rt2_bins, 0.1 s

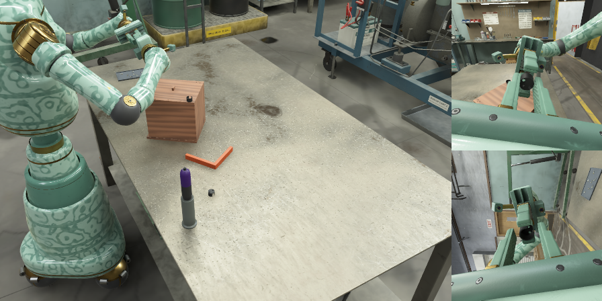R 424 -7 1104, 0 100 -1, 26 0 -97, 36. L 424 10 1105, 0 -100 0, -97 0 -26, 21. Base. Camera 7 -1523 1711, 37 71 -59, 88 -47 -1

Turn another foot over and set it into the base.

0 128 128 128 128 128 128 254 128 128 128 128 128 128 255 128 128 128
